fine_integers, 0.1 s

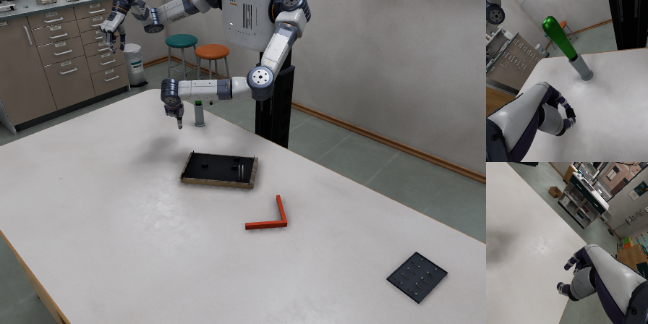R 549 -300 340, 0 0 -100, 98 18 0, 17, tips 15 24 125, 15 69 126, 6 44 74, -10 40 66, -21 39 59. L 500 -4 85, 0 0 -100, 63 78 0, 7, tips 15 -32 124, 16 -63 125, 7 -45 62, -10 -43 56, -22 -42 51. Base. Camera 1297 1085 856, -59 -55 -59, -68 73 0
54912,-29960,34026,20112,24109,67,1732,1490,2408,12465,1545,6923,12557,581,4357,7425,-990,4012,6595,-2129,3909,5947,49961,-384,8521,10403,29622,-7,675,1502,-3233,12412,1581,-6329,12489,662,-4487,6248,-1006,-4341,5564,-2166,-4155,5074,0,0,0

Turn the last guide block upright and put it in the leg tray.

54916,-29944,34034,20110,24106,74,1710,1455,2447,12410,1456,6959,12537,570,4367,7445,-992,4005,6597,-2134,3935,5865,50305,1453,8821,8728,30238,59,0,1623,-4199,12146,1726,-5344,12192,658,-4471,6314,-1019,-4371,5538,-2095,-4070,5162,0,14,-2
